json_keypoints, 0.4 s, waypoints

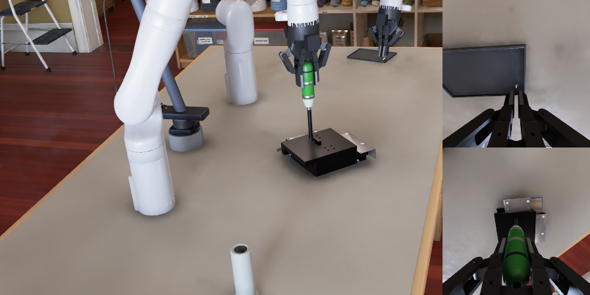R 377 -31 229, 2 -2 -100, 76 65 0, 31. L 449 707 40, -12 -32 -94, 94 -35 0, 6. Camera 810 -1582 851, -36 82 -44, 93 35 -12
{"right": {"points": [375.1, -28.6, 348.6, 357.6, -47.8, 228.8, 396.4, -15.1, 228.6]}, "left": {"points": [462.9, 745.4, 152.7, 460.9, 702.4, 40.0, 436.8, 711.4, 39.9]}}

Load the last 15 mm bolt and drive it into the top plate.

{"right": {"points": [374.7, -29.6, 342.7, 369.2, -38.6, 222.7, 384.8, -25.5, 222.7]}, "left": {"points": [462.8, 744.4, 147.4, 461.8, 701.0, 34.7, 435.7, 710.7, 34.6]}}
